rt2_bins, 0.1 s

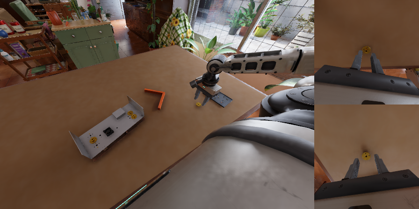R 300 -449 43, 0 1 -100, 100 -1 0, 45. L 246 460 44, 0 0 -100, -30 -95 0, 26. Base. Head -33 50. Camera 105 -42 466, 54 -35 -77, -55 -84 0

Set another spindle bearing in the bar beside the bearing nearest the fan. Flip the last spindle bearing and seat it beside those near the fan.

0 128 128 125 128 128 129 151 128 128 125 129 128 129 195 128 128 128 128 128
